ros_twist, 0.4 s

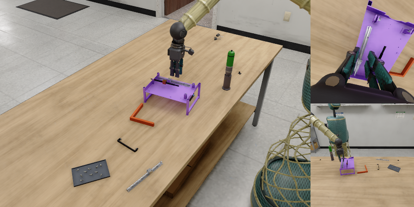R 811 77 145, 2 4 -100, 6 100 4, 26. Base. Camera 351 1321 946, 34 -72 -61, -91 -41 -3

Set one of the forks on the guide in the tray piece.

twist: {linear: {x: 0.002, y: -0.002, z: 0.130}, angular: {x: 0.00, y: 0.00, z: 0.00}}
gripper: {position: 0.026}
cmd_vel: {linear: {x: 0.000, y: 0.000}, angular: {z: 0.000}}
